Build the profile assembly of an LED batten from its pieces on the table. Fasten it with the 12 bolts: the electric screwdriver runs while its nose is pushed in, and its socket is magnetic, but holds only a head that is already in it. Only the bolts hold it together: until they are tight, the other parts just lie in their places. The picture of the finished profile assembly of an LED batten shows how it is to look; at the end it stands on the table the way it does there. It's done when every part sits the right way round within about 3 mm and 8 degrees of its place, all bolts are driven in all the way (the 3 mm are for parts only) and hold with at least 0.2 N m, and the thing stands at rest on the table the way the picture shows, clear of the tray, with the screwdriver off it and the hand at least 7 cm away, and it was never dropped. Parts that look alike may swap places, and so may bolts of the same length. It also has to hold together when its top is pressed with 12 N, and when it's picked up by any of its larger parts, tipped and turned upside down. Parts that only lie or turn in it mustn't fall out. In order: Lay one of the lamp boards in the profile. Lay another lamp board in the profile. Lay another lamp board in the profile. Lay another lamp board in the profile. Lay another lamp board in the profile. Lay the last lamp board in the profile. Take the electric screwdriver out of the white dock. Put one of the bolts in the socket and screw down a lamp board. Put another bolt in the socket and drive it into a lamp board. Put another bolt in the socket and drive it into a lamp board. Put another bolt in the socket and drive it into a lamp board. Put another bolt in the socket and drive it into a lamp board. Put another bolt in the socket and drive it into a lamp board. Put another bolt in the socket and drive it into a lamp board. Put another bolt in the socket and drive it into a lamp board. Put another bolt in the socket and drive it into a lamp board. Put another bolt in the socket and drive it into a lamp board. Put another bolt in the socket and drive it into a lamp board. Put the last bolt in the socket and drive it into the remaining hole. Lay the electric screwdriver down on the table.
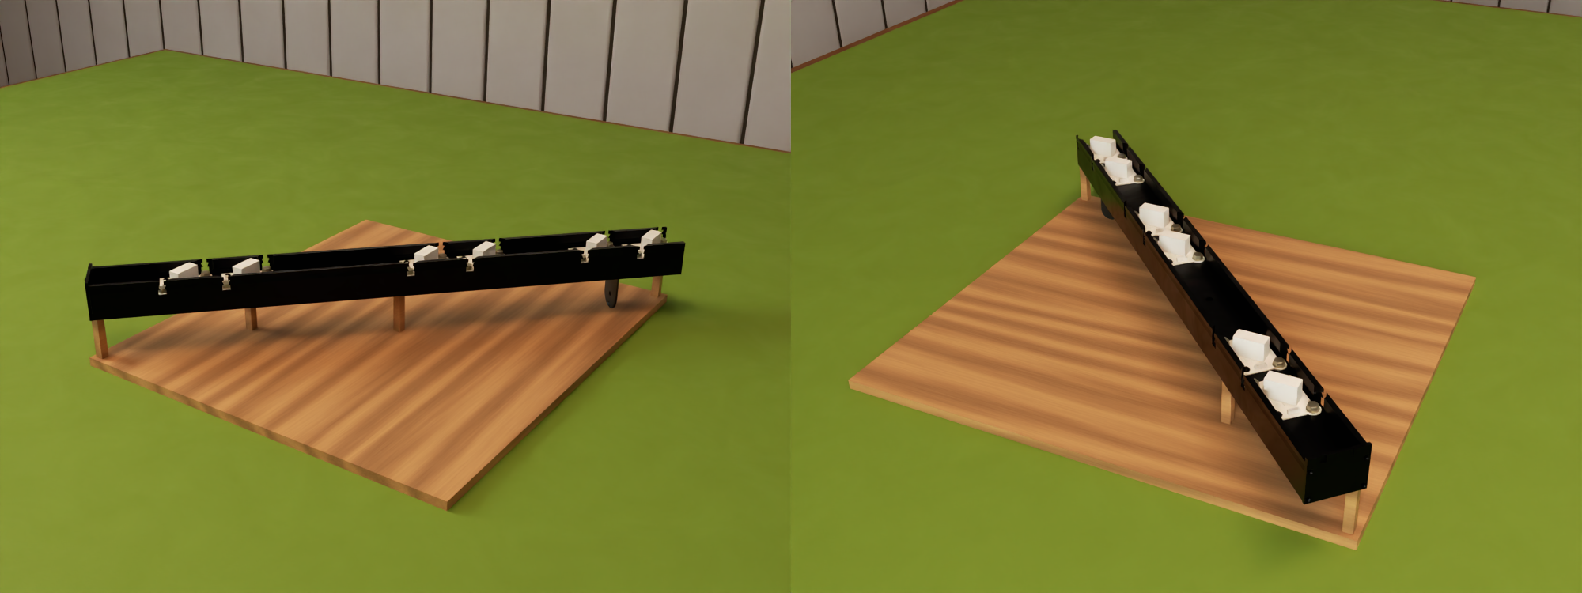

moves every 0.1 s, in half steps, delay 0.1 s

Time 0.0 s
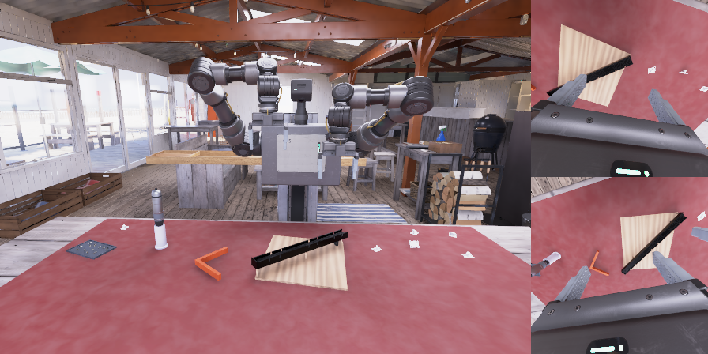C514 R501540514500600500600500494110e441475533 L563566508500600500600500494110e625494503

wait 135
R500496500 L500496500
R500484500e500484500 L500484500e500484500
R500470500e500468500 L500470500e500468500
R501456501e499454499 L500456500e499454499
R500446503e499446499 L501446501e499446499
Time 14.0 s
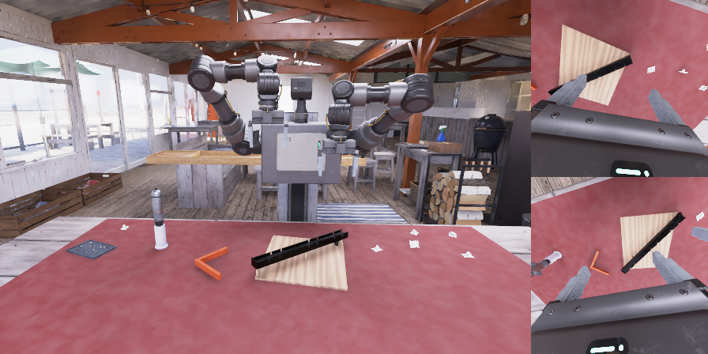C514 R501536513500600500600500494110e441469533 L563562508500600500600500494110e625489503

R500436500e499436499 L500436500e499436499
R500430500e500428497 L500430500e500430497
R500428500e497422494 L499426501e500424494
R500428500e496418490 L500428503e499422490
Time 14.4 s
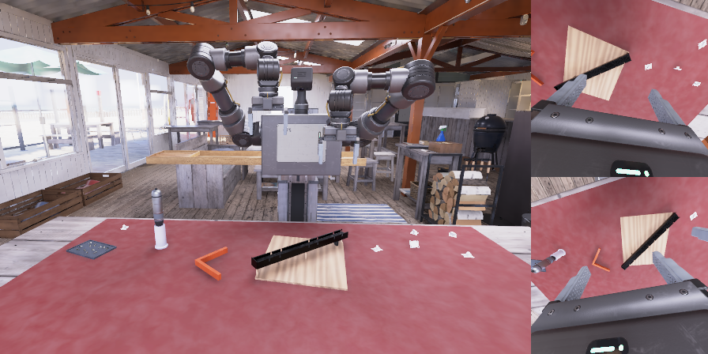C514 R501523514500600500600500494110e442458535 L563549508500600500600500494110e625477504

R500432500e494418484 L500432500e499422487
R499440501e493424477 L500442500e499428482
R499450499e493430471 L500452500e500436479
R497462497e493442471 L500464500e500448479
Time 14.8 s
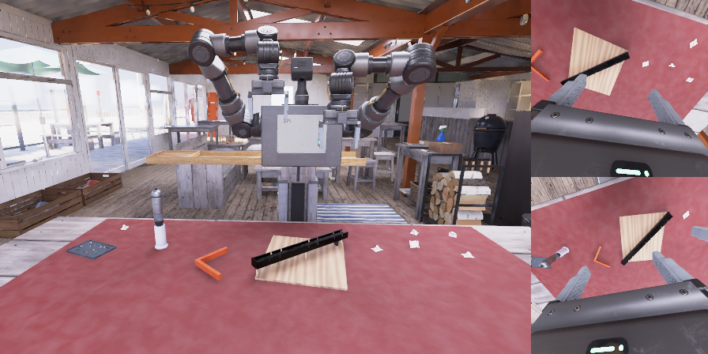C514 R501511514501600500600499493110e442446536 L563536508500600500600500494110e625465505

R497476497e493458471 L501480499e500464479
R499490499e494474476 Le499478482
hold
L500500500
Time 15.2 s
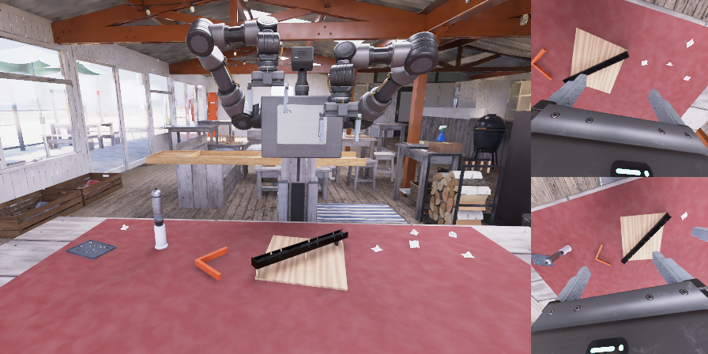C514 R501506514500600500600500494110e441441532 L563532508500600500600500494110e625460503

hold
hold
hold
hold
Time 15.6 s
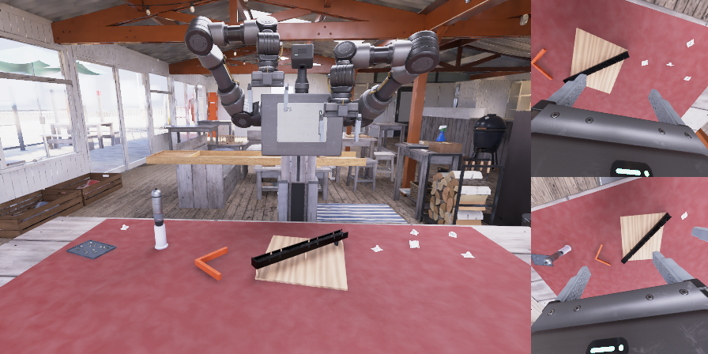C514 R501507514500600500600500494110e441441533 L563532508500600500600500494110e625460503

B500500498
R496500501500502500500 L496500498500502500500 B499500491
R488498505500504500500 L487500498500504500500 B498500482
R478498512500506500500 L476498497500506500500 B497500473
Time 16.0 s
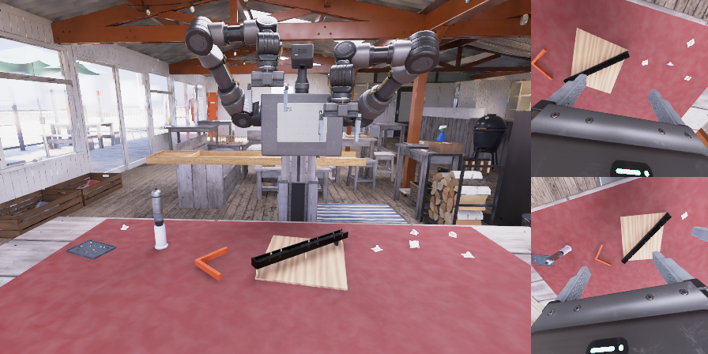C514 R500507514500600500600500491110e439441536 L562532508500600500600500492110e621460501

R471500516500508500500 L469498498500508500500 B496500465
R471500516500508500500 L468498497500508500500 B495500455
R474500516500508500500 L469500498500508500500 B495500448
R478498517500508500500e476500521 L472498499500508500500 B494500441
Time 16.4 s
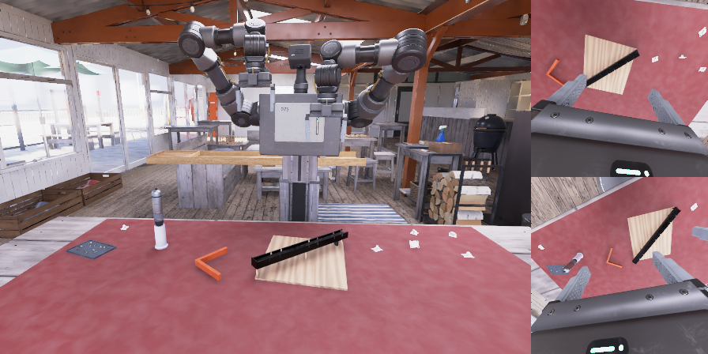C514 R486507524500600500597500476110e427442553 L546532507500600500597500476110e603460493

R479500516500508500500 L476500500500508500500 B493500435
R481500517500508500500 L477498502500508500500 B492501429
R484498518500506500500 L478498506499506501500 B492501424
R488498516500504500500 L480498505497506500500 B492501421
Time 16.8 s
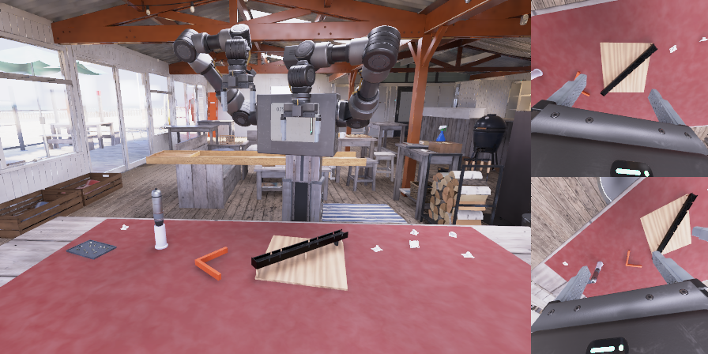C514 R468507543500600500588500452110e417442585 L523532512500600501588500452110e576460487

R491498514500504500500 L486500505 B491501418
R495500510500504500500 L490500504500502500500 B491501416
R497498508 L493500504501502501500 B491501415
R500500506500502500500 L497498503500502500500 B491501415
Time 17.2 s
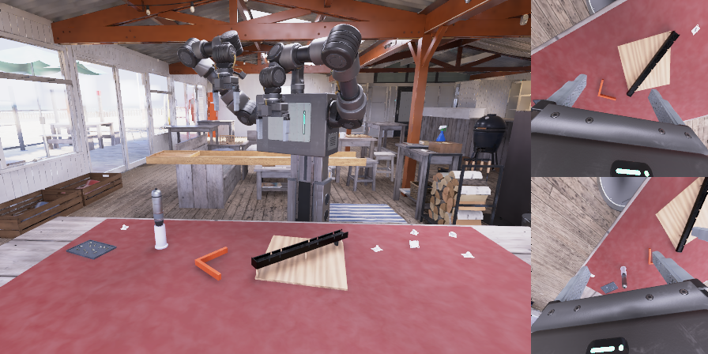C514 R456507568500600500572500431110e416443621 L499532524500600500572500431110e545460487

B491501416
B491501419
R503498497500498500500 L506500497 B492501422
R505498490 L509500495500498500500 B492501426
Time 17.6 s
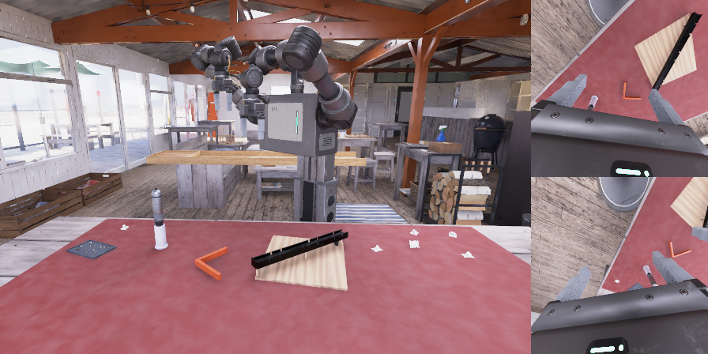C514 R450507594501600500552500415110e425443654 L482532540500600500553500415110e518459493

R504498486501496501500 L510500491500496500500 B493501431
R504500483501496501500 L511500488501496501500 B493501436
R502500482500496500500 L512500486501496501500 B494501442
R502500482500494500500 L513500485500494500500 B495501449
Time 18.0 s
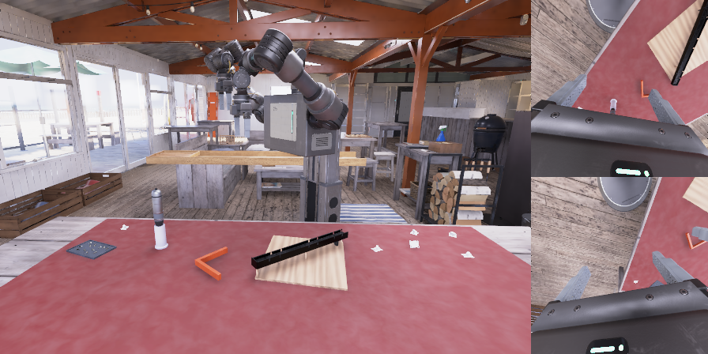C514 R451506612500600500537500407110e437442675 L473532554500600500537500407110e499460500

R502500479500494500500 L514500482500494500500 B496501457
R501500475500492500500 L514500479500492500500 B496500464
R500500470500492500500 L515500478500492500500 B497500473
R500498470500492500500 L518500475500492500500 B498500482
